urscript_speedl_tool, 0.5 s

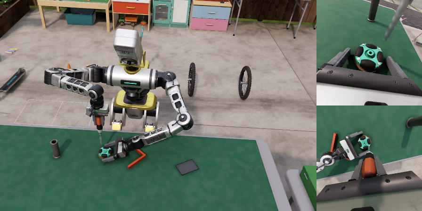R -268 1061 1166, 0 100 0, -100 0 9, 30. L -243 1271 1143, -90 44 -2, -2 0 100, 104. Base. Camera 1286, 3 62 78, 100 -5 0

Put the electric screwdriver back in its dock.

speedl(in_tool([0.007, 0.030, -0.110, 0.00, 0.00, 0.08]), a=5) # right
rq_move(255) # right
speedl(in_tool([0.021, 0.003, -0.106, 0.00, 0.00, 0.00]), a=5) # left
rq_move(13) # left
set_base([0.000, 0.000, 0.000])
